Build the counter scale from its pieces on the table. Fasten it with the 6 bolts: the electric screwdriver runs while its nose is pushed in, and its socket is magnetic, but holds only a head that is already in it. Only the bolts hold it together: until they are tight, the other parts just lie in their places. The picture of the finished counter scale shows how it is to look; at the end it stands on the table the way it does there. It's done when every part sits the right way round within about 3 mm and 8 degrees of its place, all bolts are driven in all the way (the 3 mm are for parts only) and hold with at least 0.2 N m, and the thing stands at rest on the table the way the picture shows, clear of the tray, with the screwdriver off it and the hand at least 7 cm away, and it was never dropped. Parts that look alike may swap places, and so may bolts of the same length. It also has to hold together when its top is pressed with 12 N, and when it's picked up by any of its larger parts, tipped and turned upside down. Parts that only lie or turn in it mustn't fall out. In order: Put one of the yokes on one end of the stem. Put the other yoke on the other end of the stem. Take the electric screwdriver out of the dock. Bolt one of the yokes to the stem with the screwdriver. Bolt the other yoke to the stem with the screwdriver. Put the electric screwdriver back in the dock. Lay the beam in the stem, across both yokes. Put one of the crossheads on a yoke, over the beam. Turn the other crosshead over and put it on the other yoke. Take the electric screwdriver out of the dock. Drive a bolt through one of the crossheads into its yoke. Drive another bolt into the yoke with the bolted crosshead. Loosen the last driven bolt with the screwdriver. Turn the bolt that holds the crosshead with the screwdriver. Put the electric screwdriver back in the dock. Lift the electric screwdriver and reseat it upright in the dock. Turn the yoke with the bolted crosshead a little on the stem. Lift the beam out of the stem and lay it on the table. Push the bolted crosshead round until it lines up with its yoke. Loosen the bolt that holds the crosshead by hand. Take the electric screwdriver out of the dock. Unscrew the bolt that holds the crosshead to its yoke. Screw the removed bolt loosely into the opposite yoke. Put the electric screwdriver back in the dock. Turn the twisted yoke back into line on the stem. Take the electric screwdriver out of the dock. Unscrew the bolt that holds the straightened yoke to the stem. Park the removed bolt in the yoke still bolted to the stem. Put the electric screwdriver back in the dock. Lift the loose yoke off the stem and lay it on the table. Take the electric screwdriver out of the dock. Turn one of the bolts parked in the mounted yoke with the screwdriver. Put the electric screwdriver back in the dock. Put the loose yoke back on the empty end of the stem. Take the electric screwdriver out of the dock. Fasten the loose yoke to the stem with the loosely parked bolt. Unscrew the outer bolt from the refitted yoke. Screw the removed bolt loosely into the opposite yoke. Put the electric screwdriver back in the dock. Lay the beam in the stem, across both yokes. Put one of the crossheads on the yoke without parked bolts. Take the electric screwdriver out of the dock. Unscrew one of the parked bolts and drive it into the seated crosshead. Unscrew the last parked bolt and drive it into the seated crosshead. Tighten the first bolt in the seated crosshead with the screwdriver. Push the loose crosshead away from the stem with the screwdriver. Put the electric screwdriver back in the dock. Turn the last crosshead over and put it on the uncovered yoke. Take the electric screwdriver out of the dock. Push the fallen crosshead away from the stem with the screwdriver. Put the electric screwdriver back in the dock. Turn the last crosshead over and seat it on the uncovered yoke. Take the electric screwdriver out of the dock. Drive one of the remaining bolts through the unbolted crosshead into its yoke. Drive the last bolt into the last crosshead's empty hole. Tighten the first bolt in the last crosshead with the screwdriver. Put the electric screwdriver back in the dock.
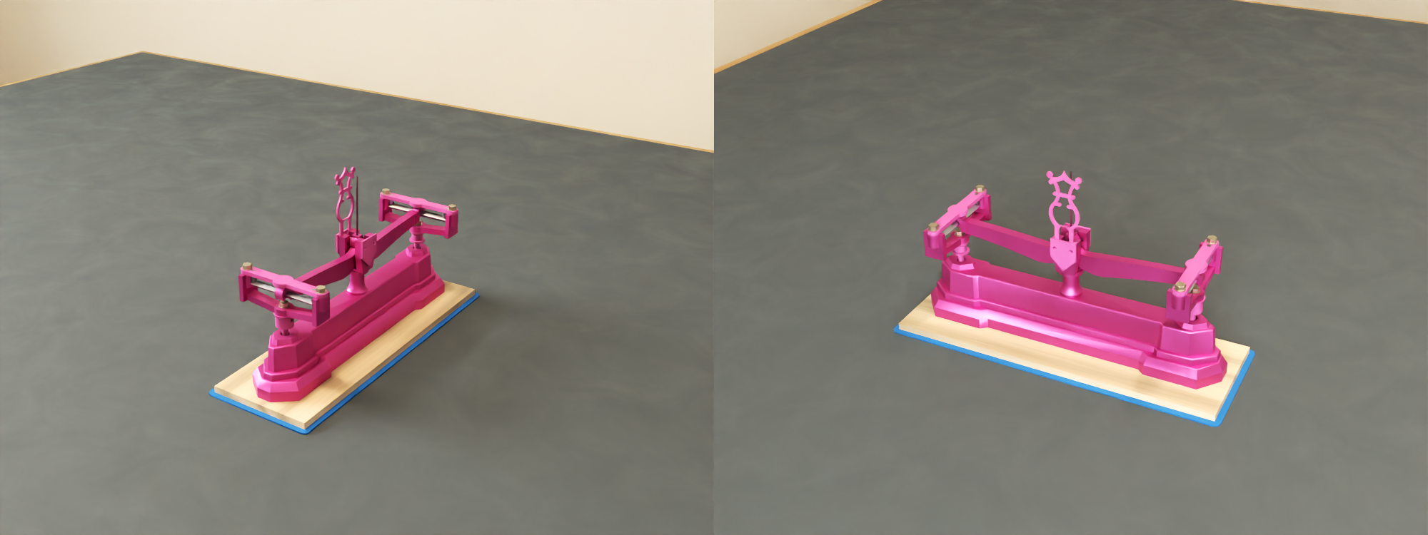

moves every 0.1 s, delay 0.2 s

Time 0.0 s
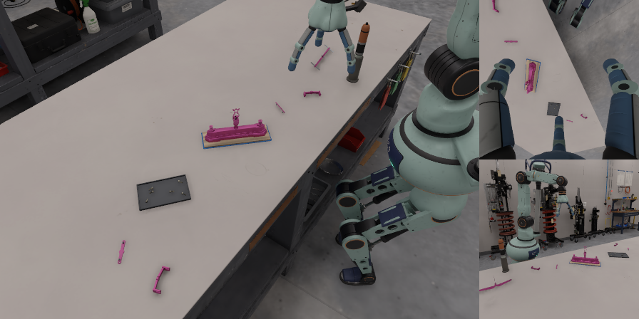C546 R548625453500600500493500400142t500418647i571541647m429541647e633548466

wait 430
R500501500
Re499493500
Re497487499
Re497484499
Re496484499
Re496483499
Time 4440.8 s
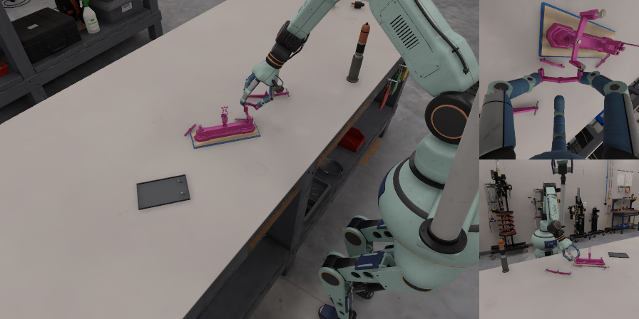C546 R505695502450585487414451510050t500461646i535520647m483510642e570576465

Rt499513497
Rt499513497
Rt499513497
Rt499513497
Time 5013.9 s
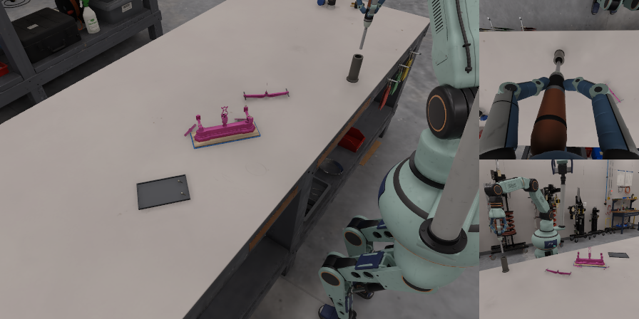C546 R608644561503600501408503460022t500475645i514507644m486506644e609565474

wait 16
Rm522481481
hold
R500502499
R500504499
R500505499
R500505499
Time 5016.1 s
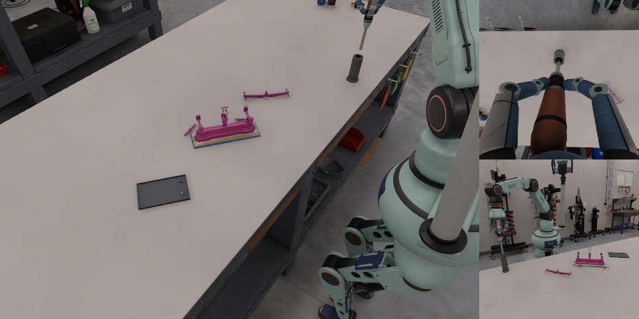C546 R608645561503600501408503460021t500475645i514507644m486506644e609565474

R500504500
R500504500
R501505500
R501505500
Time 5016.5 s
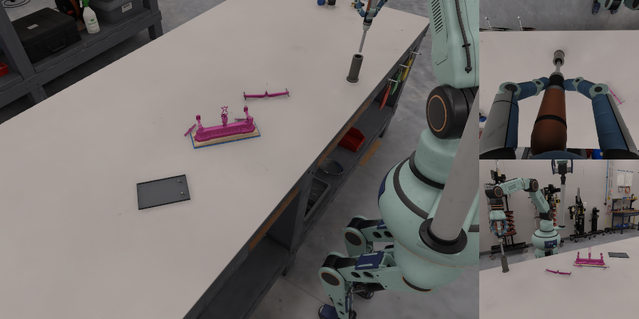C546 R608647560503600501408503460021t500475645i514507644m486506644e609566475

R500504500
R500504500
R500504500
R500504500
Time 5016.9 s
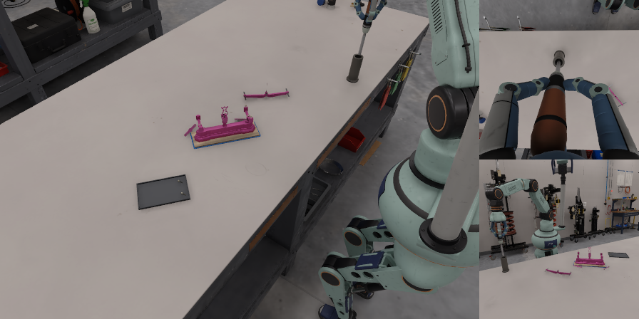C546 R608650561503600501408503460021t500475645i514507644m486506644e609566475

R499505501
R499505501
R500504500
R500504499
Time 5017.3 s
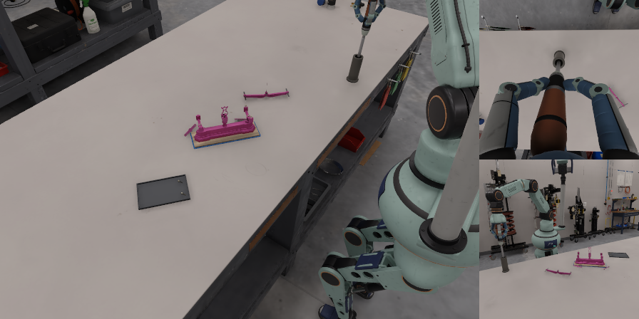C546 R608652561503600501408503460021t500475645i514507644m486506644e609567476

R500504499
R500503500
R500502500
hold
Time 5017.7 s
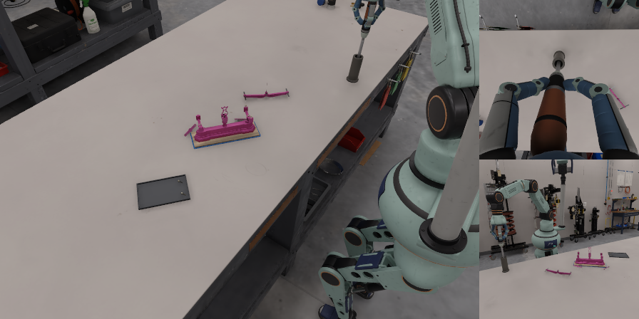C546 R608654561503600501408503460021t500475645i514507644m486506644e609567476

hold
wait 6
R501502500
R501506500
R500511500
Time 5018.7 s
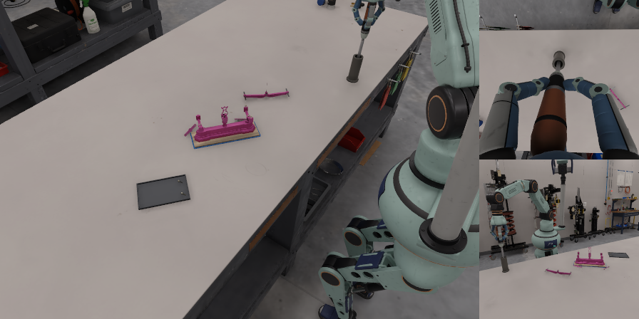C546 R608655561503600501408503460021t500475645i514507644m486506644e609568476

R500515500
R500519500
R500523500
R500525500
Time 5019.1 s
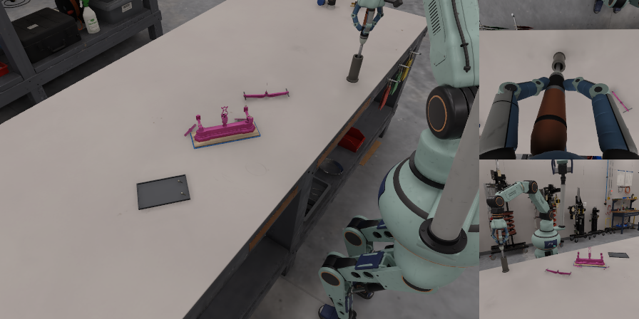C546 R608661561503600501408503460021t500475645i514507644m486506644e609569478

R500522500
R500516500
R500510499
R500504500
